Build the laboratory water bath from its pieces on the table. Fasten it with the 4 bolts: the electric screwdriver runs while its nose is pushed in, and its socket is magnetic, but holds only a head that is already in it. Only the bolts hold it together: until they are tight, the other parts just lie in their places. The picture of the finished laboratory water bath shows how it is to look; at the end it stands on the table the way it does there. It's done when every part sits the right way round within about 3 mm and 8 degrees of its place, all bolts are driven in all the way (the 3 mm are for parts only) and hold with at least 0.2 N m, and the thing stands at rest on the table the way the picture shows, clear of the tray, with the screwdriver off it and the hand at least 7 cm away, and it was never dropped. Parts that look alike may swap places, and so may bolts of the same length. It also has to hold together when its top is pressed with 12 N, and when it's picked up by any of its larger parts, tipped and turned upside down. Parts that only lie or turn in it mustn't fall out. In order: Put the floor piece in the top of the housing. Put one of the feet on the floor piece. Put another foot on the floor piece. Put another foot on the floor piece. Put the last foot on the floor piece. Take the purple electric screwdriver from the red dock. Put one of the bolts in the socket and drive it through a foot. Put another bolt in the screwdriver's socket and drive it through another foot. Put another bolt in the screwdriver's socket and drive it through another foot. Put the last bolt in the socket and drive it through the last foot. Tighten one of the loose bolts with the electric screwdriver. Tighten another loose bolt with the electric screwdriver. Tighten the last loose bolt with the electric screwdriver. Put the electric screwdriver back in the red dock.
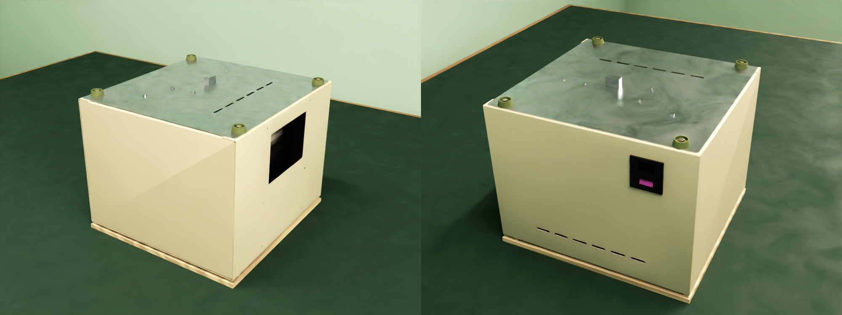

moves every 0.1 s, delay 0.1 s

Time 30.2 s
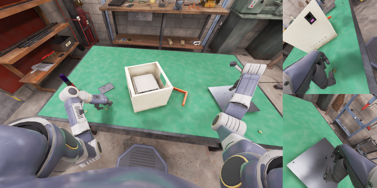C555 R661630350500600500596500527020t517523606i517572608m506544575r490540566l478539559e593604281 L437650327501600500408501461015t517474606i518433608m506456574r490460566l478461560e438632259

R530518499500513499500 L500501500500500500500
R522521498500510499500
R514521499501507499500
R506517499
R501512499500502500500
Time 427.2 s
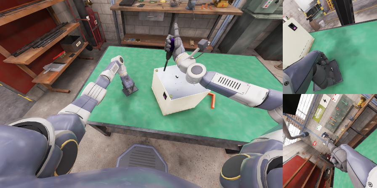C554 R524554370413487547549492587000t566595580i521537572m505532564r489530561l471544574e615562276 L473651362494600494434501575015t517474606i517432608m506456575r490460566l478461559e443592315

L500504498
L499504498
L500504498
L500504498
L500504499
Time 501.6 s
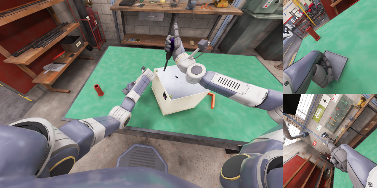C554 R524554370413487547549492587000t566595580i521537571m505531563r489529561l471543574e615562276 L483653365500600508600500502000t518463604i519443606m507456570r490460562l479461556e472613293

L499500499t500498500i500502500m500500497r500500497l500500498
Lt500503502i500497502m499500503r500500502l500500502
L499501499i499497503m499500503
Lt500503502i499496503m500500503
Li499499501m500500502r500500502l500500502
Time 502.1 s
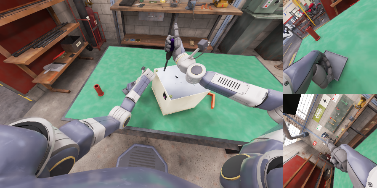C554 R524554370413487547549492587000t566595580i521537571m505531563r489529561l471543574e615562276 L483654365500600509600500502000t518463605i519442607m506456571r490460563l479461557e472613293

Lt500500501i500500501m500500504r500500503l500500503
Lt500497499i501503499m500500502r500500501l500500501
Lt500495498i501505498m500500497r500499498l500500498
Lt500495498m500500497r500500497
Lm500500497r500500497l501500497
Lt499503502i499497502m500500502r500500502l500500502
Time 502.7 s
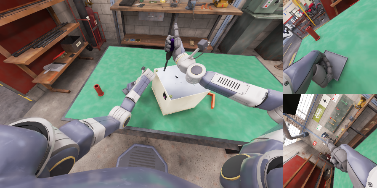C554 R524554370413487547549492587000t566595580i521537571m505531563r489529561l471543574e615562276 L483654365500600509600500502000t518460604i519446606m506457571r490460563l479461557e472613293

L499501499t500502501i500499501m500500504r500500504l500500503
Lt499500500i500502500m500500502r500500502l500500502
Lt500497499i500504499m500500497r500500497l501500497
Lm500500497r500500497l501500497
Lt500496499m500500497r500500497
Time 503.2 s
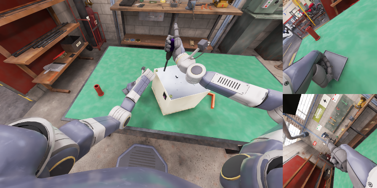C554 R524554370413487547549492587000t566595580i521537571m505531563r489529561l471543574e615562276 L483654365500600509600500502000t518460605i519446606m506457572r490460564l479461558e472613293

Li500504499m500500497r500500497l500500498
Lm500500497
Li501504498m500500497r500500497l500499498
Lm500500497r500499497l500499498
Lm500500497l500499498e505498499
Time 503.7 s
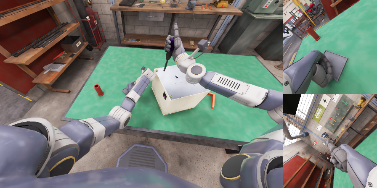C554 R524554370413487547549492587000t566595580i521537571m505531563r489529561l471543574e615562276 L483654365500600509600500502000t518460605i519447607m507457567r490460559l479460554e472613293

Ll500499498
L500500499m500499498r499499499
L499499499l500499499
L499497499m500499499r500499499
L499496499r500499499
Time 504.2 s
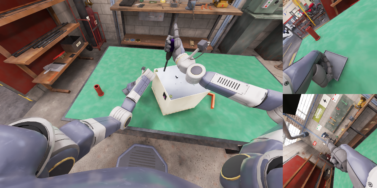C554 R524554370413487547549492587000t566595580i521537571m505531563r489529561l471543574e615563276 L483654365500600509600500502000t518460605i519447607m507456563r490459557l478459551e474613293

L499494499r500498499
L499493499t501496498
L499494499
hold
hold
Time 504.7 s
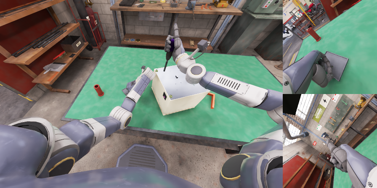C554 R524554370413487547549492587000t566595580i521537571m505531563r489529561l471543574e615562276 L483651365500600509600500502000t518460605i519447607m507455563r490457556l478458551e474612293

L500499499
hold
hold
L499499499i500504498
L499497499t500498499i500503499
L499496499i500502499m500500501r500500501l500500501
